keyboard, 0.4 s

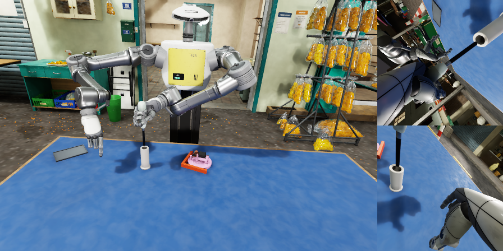R -379 505 798, -6 99 13, 46 14 -88, 54, tips 11 3 134, 16 99 136, 7 47 80, -11 43 71. L -177 365 767, -3 15 -99, 98 -18 -6, 0, tips 19 -52 133, 17 -66 134, 7 -40 78, -10 -36 72. Base. Camera 628, 2 43 90, 100 -5 0

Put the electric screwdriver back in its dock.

R> x1 L> d1 f16
